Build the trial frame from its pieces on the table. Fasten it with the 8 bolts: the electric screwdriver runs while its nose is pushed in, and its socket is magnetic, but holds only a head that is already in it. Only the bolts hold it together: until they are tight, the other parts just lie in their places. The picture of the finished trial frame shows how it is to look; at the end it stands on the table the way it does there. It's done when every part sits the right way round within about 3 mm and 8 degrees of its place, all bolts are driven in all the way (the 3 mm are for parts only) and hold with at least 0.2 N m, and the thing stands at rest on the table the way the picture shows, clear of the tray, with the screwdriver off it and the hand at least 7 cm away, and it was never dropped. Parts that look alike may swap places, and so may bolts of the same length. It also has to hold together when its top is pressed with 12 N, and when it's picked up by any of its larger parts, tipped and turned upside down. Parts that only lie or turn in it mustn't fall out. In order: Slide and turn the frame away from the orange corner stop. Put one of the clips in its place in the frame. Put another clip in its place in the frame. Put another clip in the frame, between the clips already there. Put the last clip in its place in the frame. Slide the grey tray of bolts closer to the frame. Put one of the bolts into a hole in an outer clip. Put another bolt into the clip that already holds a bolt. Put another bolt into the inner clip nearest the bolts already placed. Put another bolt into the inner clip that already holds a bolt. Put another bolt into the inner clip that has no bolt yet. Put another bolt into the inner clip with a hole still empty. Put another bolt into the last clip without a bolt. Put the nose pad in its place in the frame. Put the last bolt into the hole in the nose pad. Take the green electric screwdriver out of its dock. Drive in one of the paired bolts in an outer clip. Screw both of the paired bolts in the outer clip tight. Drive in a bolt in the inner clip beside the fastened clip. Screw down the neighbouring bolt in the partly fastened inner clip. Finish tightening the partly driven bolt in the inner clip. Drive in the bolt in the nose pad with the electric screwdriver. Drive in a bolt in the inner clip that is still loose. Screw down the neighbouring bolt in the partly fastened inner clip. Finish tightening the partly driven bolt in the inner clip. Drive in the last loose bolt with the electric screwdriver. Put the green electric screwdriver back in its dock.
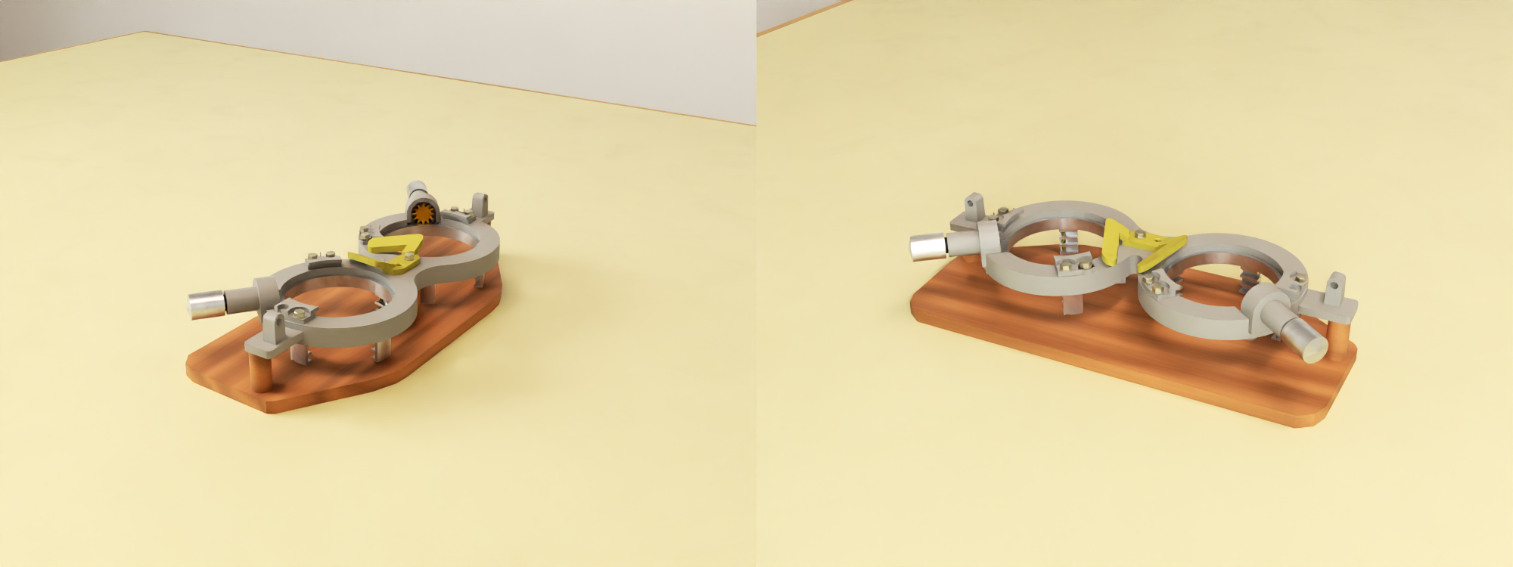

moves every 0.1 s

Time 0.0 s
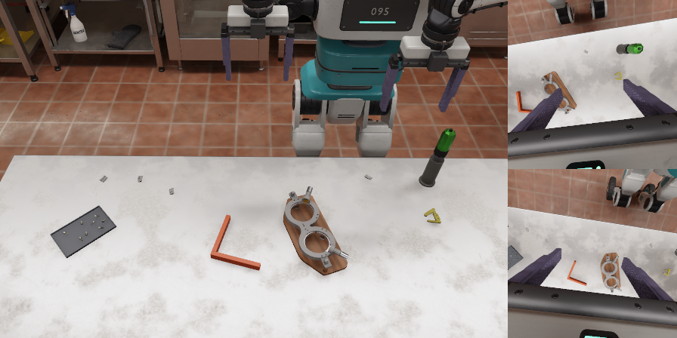C548 R506658467500600500600500499128e475596535 L597663444499600499600501499128e661605484

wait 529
B500500499
R499500501 L498500500 B500500495
R496500503500501500500 L495500500500501500500 B499500489
R493500506500502500500 L491500500500502500500 B499500482
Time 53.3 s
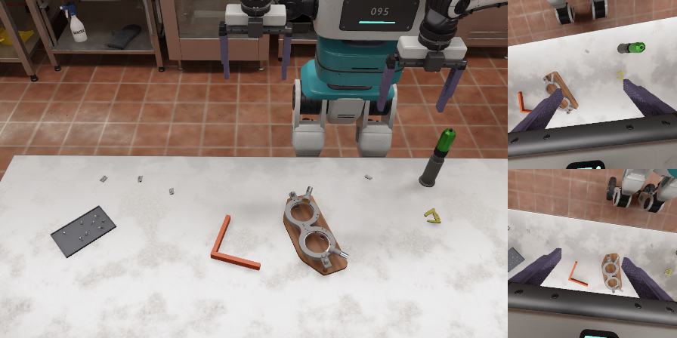C548 R504658469500600500600500497128e474596538 L595663444499600499600501497128e659605483

R491500509500503500500 L489500500500503500500 B499500475
R490500510500503500500 L488500500500503500500 B499500468
R491500510500503500500 L488500500500503500500 B498500462
R491500510500503500500 L488500501500503500500 B497500456
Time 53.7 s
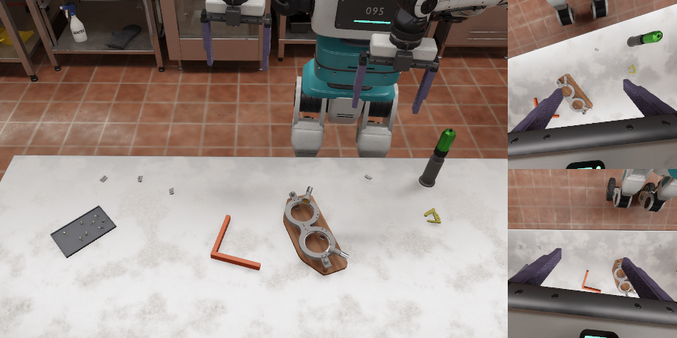C548 R492658482500600500599500483128e470599554 L579663445499600499599501483128e646606477

R492500510500503500500 L489500502500503500500 B497500451
R494500509500503500500 L489500502499503500500 B497500445
R495500509 L490500502 B497500440
R494500510501502500500 L491500503500502500500 B497500436
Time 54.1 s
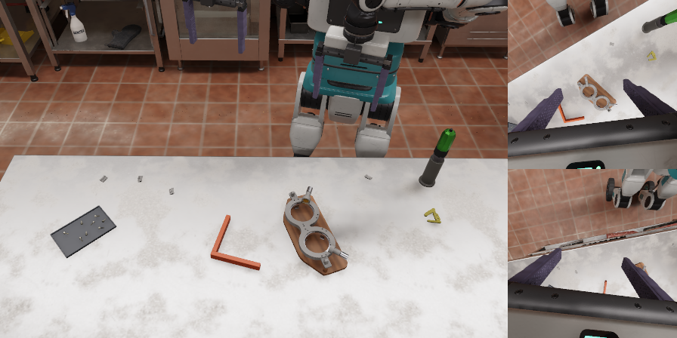C548 R479658506501600500593499463128e469601580 L555663452499600499593501464128e627606471

R495500509501502500500 L492499503500502500500 B497501432
R497500507500502500500 L492500503500502500500 B497501428
R498500508500502501500 L493500503500502501500 B496500424
R498500508 L494500504500502501500 B496500422
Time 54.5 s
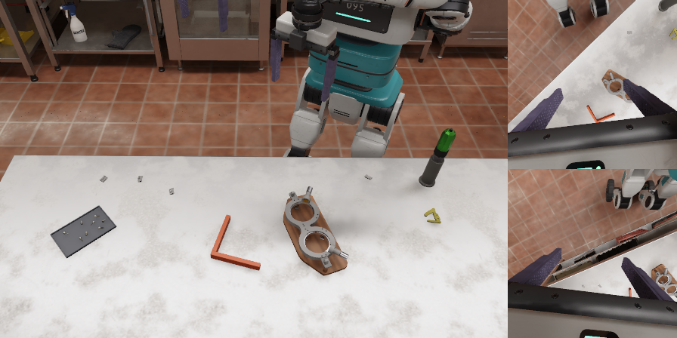C548 R468658537500600500581500441128e476604611 L529663466499600500581501441128e604607468

R498500507500501500500 L495500504 B496500420
R499499504 L496500502500501500500 B496500419
R500499503501501500500 L497500501 B496500417
R500500503 L498500502499501500500 B496501417
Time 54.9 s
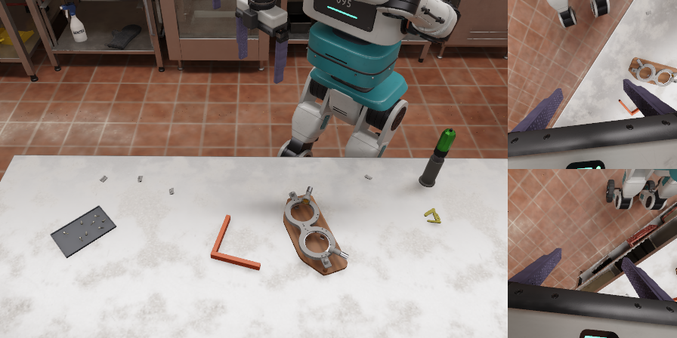C548 R466658572500600500562500422128e493605641 L506663488499600500563501422128e579607471

R501500503500501500500 B496501417
R501500501 B496500417
B496500418
R499500499 B496500421
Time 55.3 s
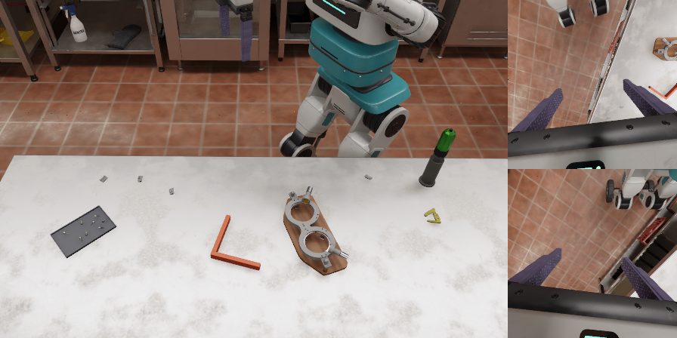C548 R474658606500600499540499408128e517606666 L490663514499600500540500408128e557607480

R499499497501499500500 L502500498 B496500423
R499500496 L502500496501499500500 B496500425
R498500495500499500500 L501500495501498500500 B496501429
R498500494500499500500 L502500495 B496501433
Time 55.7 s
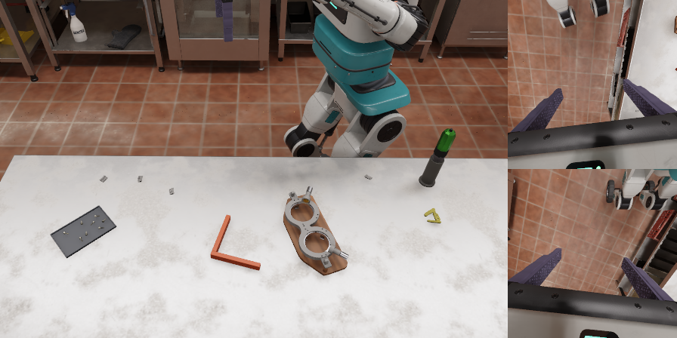C548 R487658632500600500519499402128e542604681 L483663538499600501520501402128e539607490

R497499493500498500500 L502500493500499501500 B497500437
R496499494 L502500493500498501500 B498500441
R495500494500498500500 L501500493500498500500 B498500446
R494501492501498500500 L501500491500498500500 B497500452
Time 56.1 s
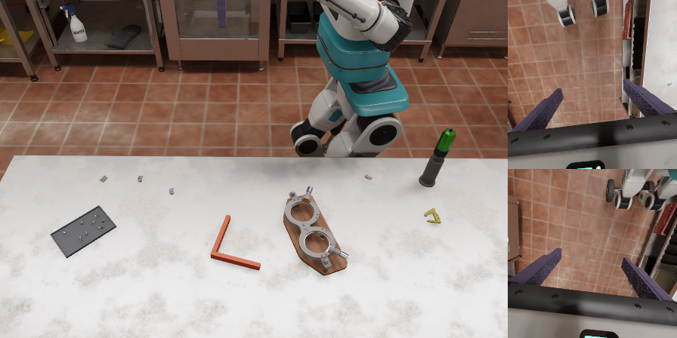C548 R499658649500600499503499400128e563603687 L481663557499600501504501400128e528607498

R494500491501498500500 L501500490500498500500 B497500458
R493500491500497500500 L501500489500497500500e504496492 B498500464
R492500491500497500500 L500500489500497500500 B499500470
R491500491500497500500 L500500489500497500500 B499500476
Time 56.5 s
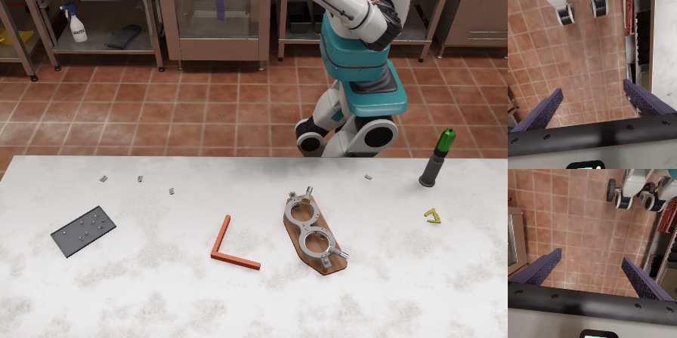C548 R507658656500600500496500400128e574600688 L481663566498600501496501400128e522606503

R491500490500497500500 L501500488500497499500 B499500483
R491499490500497500500 L501500487500497499500 B500500490
R491500490500497500500 L501500487500497500500
R492500491500498500500 L500500488 B508500500
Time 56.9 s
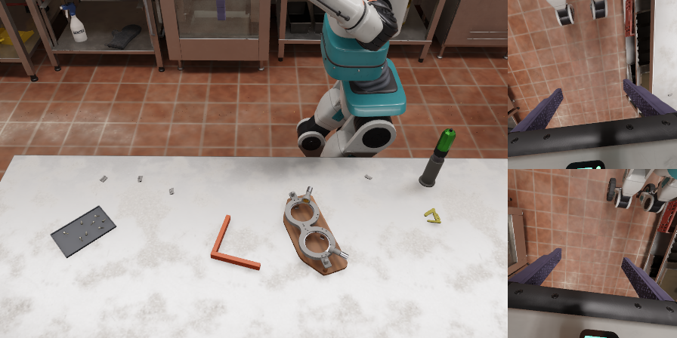C548 R506658655501600500497500400128e574597685 L481663564499600501498501400128e521605501

R494500493500498500500 L500500492500498500500 B520500500
R494501496 L498501496 B534500500
L497502498 B546500500
B554500500
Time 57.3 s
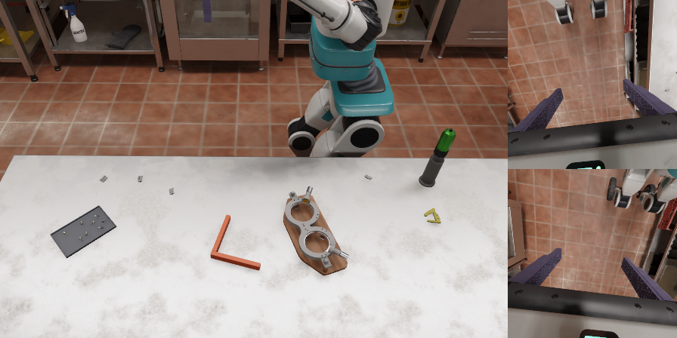C548 R491658653501600500499500400128e558596684 L468663562498600501499501400128e508605498

R499500500 B559500500
B561500500
B560500500
B555500500
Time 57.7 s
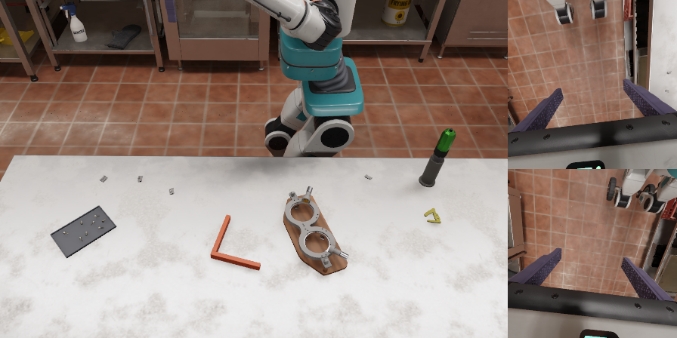C548 R464658653501600500499500400128e532596684 L441663562499600501499501400128e481605499

L501500500 B547500500
B537500500
B525500500
B512500500
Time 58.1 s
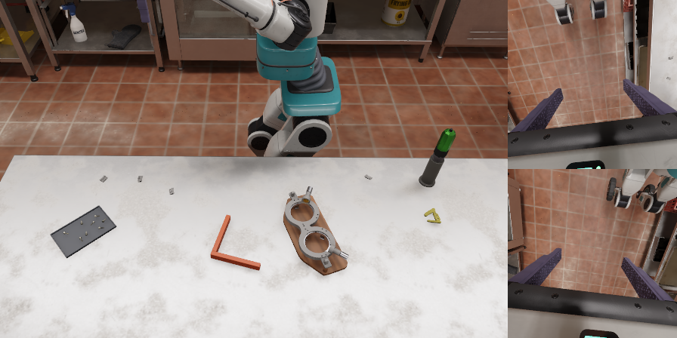C548 R446658654501600500499500400128e514596685 L424664562499600501499501400128e464605499

R501499499 L502499499 B502500502
R500499497500499501500 L502499497500499500500 B499500508
R496500494500498501500 L501499494500498500500 B500500514
R492501492500498500500 L500501490500498500500 B502500521
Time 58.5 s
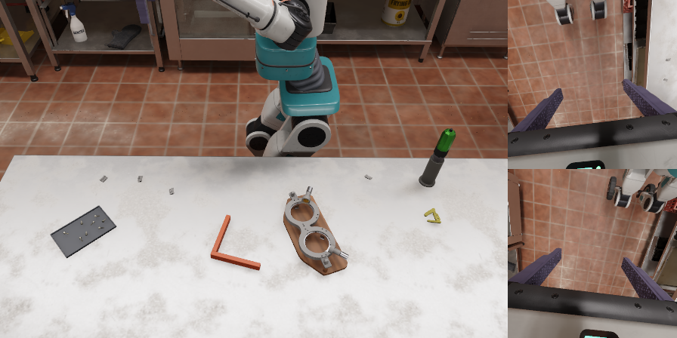C548 R444658650500600500502500400128e510596683 L424663559499600501503501400128e465605496

R492500491500497500500 L500501488500497500500 B502500528
R493500490500497500500 L501500488500497500500 B502500534
R493500489500497500500 L503499488500497500500 B502500539
R493500490500497500500 L502499489500497500500 B503500545
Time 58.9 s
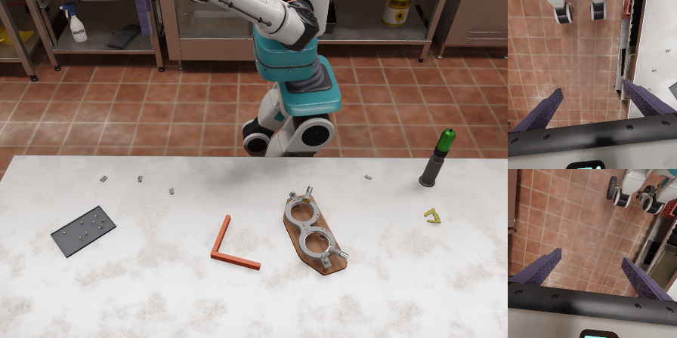C548 R432658635501600500517500401128e495594676 L426663542499600500517501402128e474605484

R494500490500498500500 L502500489500498500500 B503500551
R494500489499498500500 L503500490500498500500 B503500557
R495500489500497500500 L504500490500497500500 B503500561
R496500491500497501500 L504500491500497500500e506497494 B504500566
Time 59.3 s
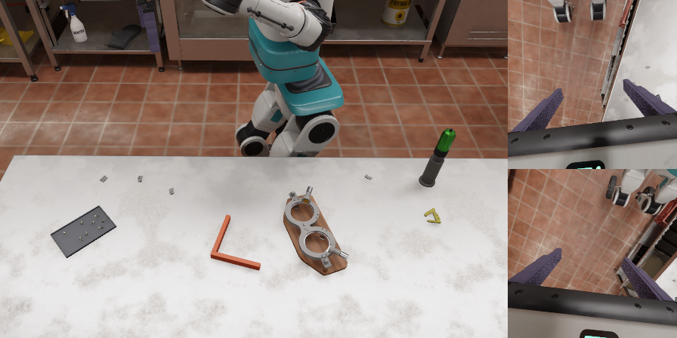C548 R419658611501600500537500407128e473593663 L433663518498600500538501407128e490605470

R497500492 L504500492 B504500570
R498500492500498500500 L504500494500499500500 B504501573
R499499492 L504500494500498500500 B503501575
R500500493500499500500 L504500495 B504500578
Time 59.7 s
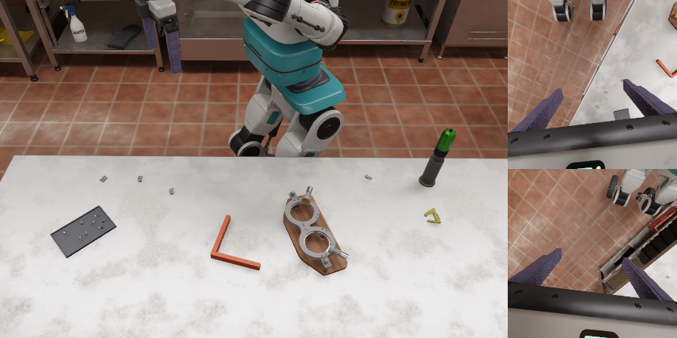C548 R411658579501600501559500419128e451592642 L447663493498600500560501420128e515605459

R500500494499499500500 L504499497500499500500 B504500581
R499500495499499500500 L503499498500499499500 B504500582
R500500496500499501500 L503500497500499499500 B504500583
R501500497500499501500 L502500498500499500500 B504501584
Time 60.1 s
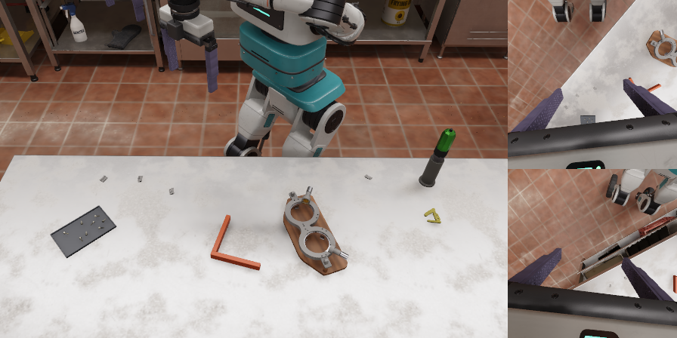C548 R411658544500600501578500438128e434592615 L469663471499600500579501438128e542605456

L501500499 B504501584
B504500582
R500499502 L499500501 B504500581
R499500503 L498500502 B504500580
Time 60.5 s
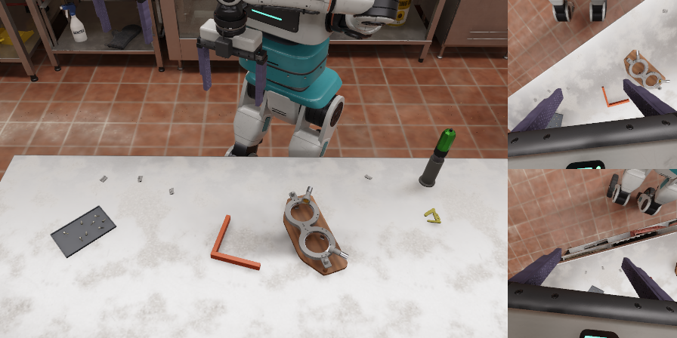C548 R420658512500600501592500460128e424592586 L495663456499600499592501461128e570605460

R499500502 L498500501 B504500577
R498500503500501500500 L497500501500501500500 B504500574
R497500505500502500500 L495500501 B504500571
R497500505 L495500501500502500500 B504500568
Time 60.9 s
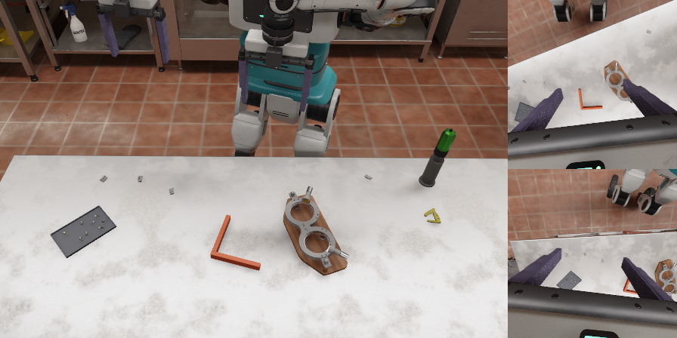C548 R433658487500600501598500481128e420592560 L519663448499600499598501482128e591605469

R496500505499501500500 L495500501 B503501563
R495500506500502500500 L493500501500502499500 B503501558
R494500507500502500500 L492500501500502499500 B503500554
R493500506500502499500 L491500500500502500500 B502500549
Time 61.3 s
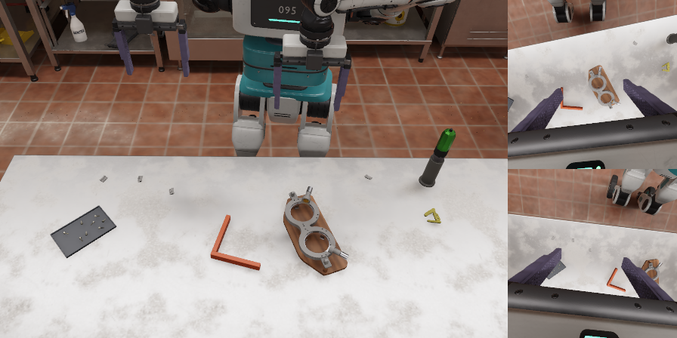C548 R447658470500600501600500497128e421593541 L537663446499600499600501497128e604605479

R492500506500502499500 L490500500500502500500 B502500542
R492500508500503500500 L490499500500503500500 B502500536
R490500508500503501500 L489500499500503500500 B502500530
R490500508500503500500 L489500499500503500500 B501500524
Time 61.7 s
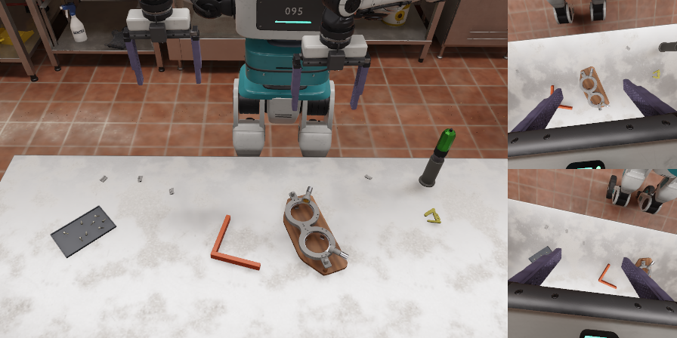C548 R454658463500600501600500504128e421594530 L546663446499600499600501505128e609605485

R491500508500503500500 L489500498499502500500 B501500518
R490500508500503500500 L488500499499502500500 B500500511
R490500508500503500500 L488500499500503500500
R490500508500502500500 L488500499500503500500e489498499
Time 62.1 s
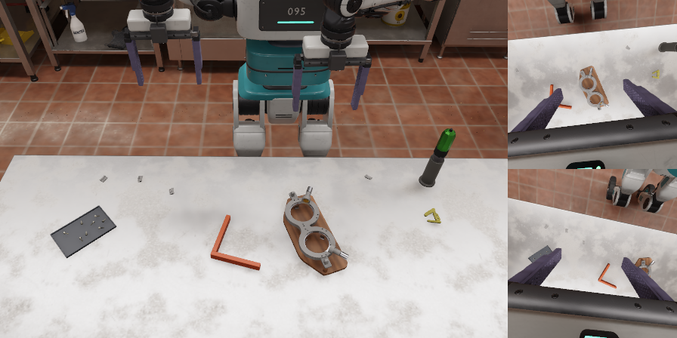C548 R453658463500600500600500503128e419595530 L545663445499600499600501504128e608606487

R492500507500502500500 L491500499500502500500
R496500504 L495500499500501500500
R499500501
hold
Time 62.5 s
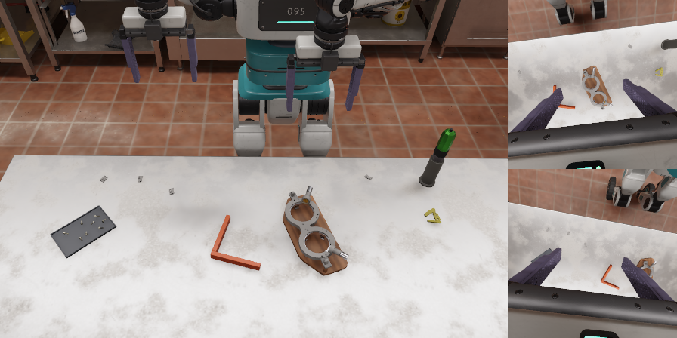C548 R451658465500600500600500501128e418597533 L542663445499600499600501502128e605605486

hold
L499500500
R500500500
L500500500
L500500500
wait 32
L500500500500500500460
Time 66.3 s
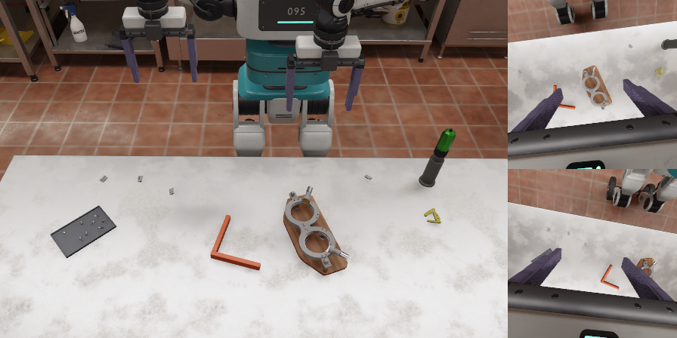C548 R451658465500600500600500501128e418597532 L542663445499600499600501502128e605605486

L500503498500497500460
L500508496500493501460
L499516492500487502500
L499524487499480503461
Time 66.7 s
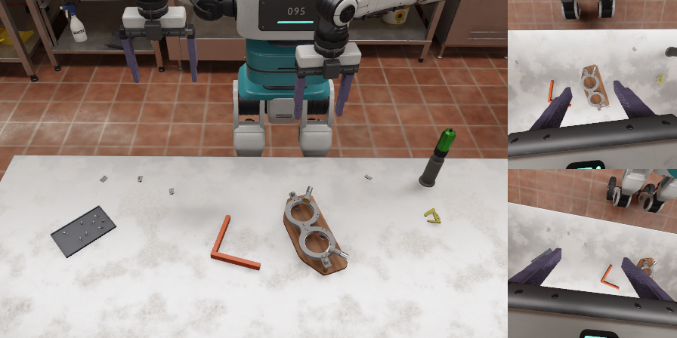C548 R451658465500600500600500501128e418597532 L542668442497600499598503517088e605607485

L498532483499474504500
L498538481500469505500
L499541480501466505500e502514493
L499542479501465506500
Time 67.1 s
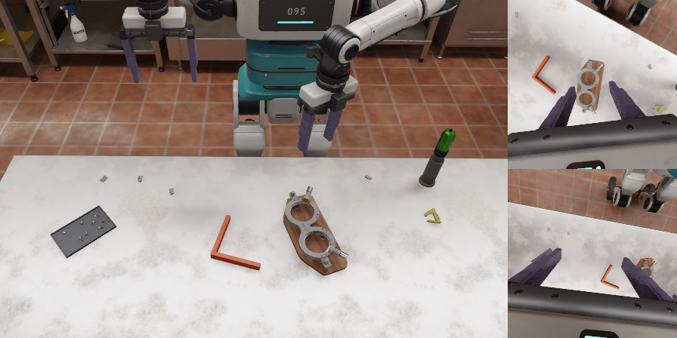C548 R451658465500600500600500501128e418597532 L541685434492600497579509561070e606613482

L499541478501466506500
L501540477502466506500
L500541478503466506500
L499541479503466506500
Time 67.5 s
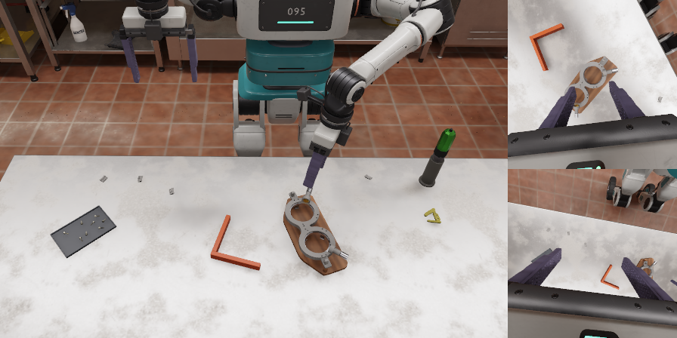C548 R451658465500600500600500501128e418597532 L541704424485599495537510593070e606622478

L499541479503466506500e495519493
L499540479504466507500
L499536480504469507500
L500532482504473506500
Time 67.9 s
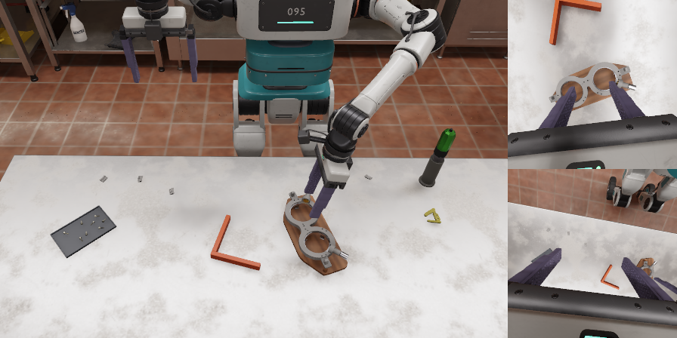C548 R451658465500600500600500501128e418597532 L541721415478597493488505599070e603632475

L499525486503479504500
L499517490502486503500
L499508494501492502500
L500503498
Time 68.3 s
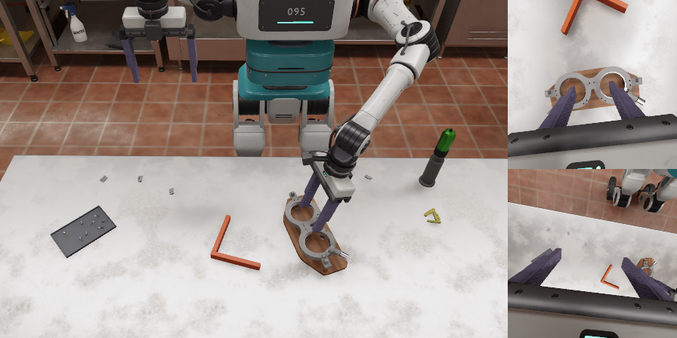C548 R451658465500600500600500501128e418597532 L540727411476597492469500595070e601638473

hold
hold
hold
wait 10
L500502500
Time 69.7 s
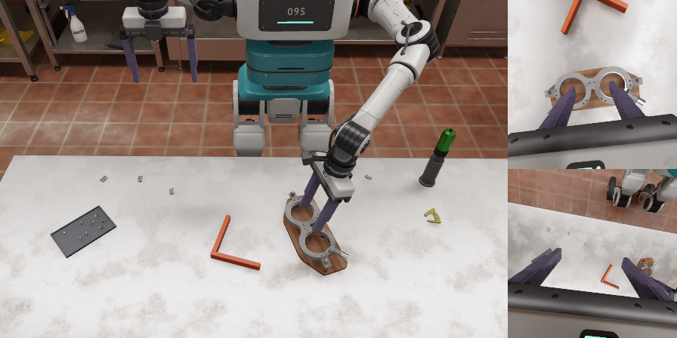C548 R451658465500600500600500501128e418597532 L540727412476597491469501595070e601638473

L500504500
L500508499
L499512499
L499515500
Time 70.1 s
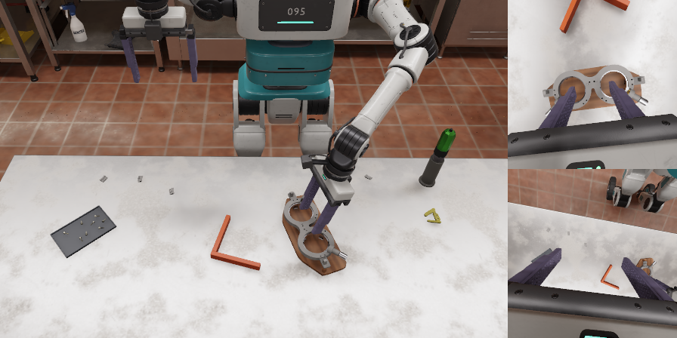C548 R451658465500600500600500501128e418597532 L540730411476597492469500595070e600640473

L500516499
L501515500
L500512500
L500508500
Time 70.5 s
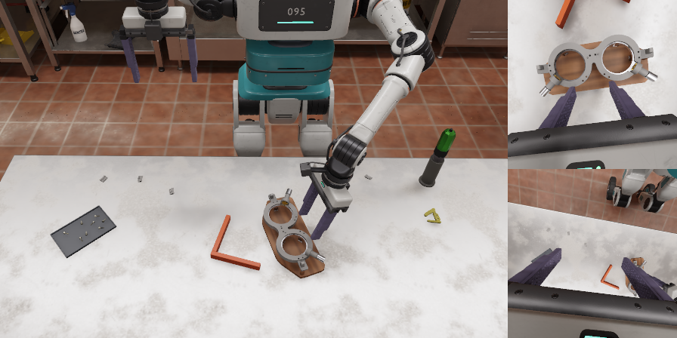C548 R451658465500600500600500501128e418597532 L540737411476597492469501595070e600644472

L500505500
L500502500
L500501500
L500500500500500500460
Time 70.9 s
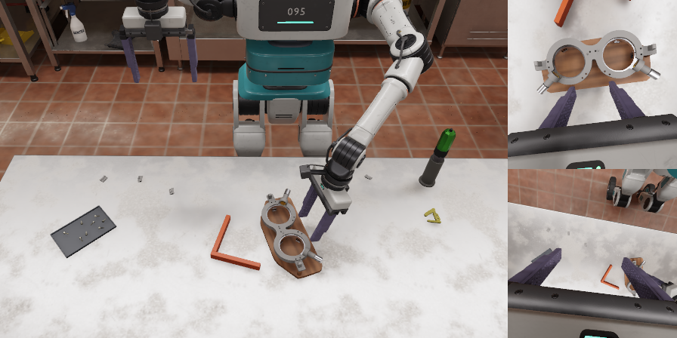C548 R451658465500600500600500501128e418597532 L540738411476597491469501595070e599645472

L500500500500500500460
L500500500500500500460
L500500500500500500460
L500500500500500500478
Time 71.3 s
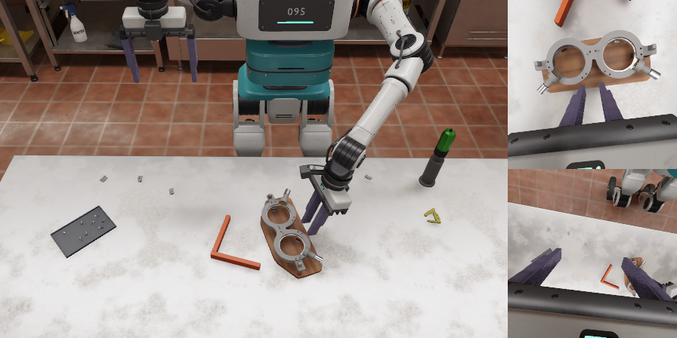C548 R451658465500600500600500501128e418597532 L540738411476597491469501595025e599645472

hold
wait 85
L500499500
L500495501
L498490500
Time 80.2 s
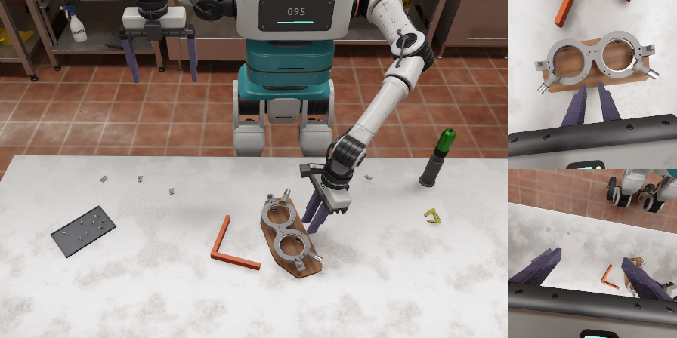C548 R451658465500600500600500501128e418597532 L540737411476597491469501595025e600645472

L496485499500500501500
L491482499499500504540
L483480498498500508540
L475482497497501511540e504495501
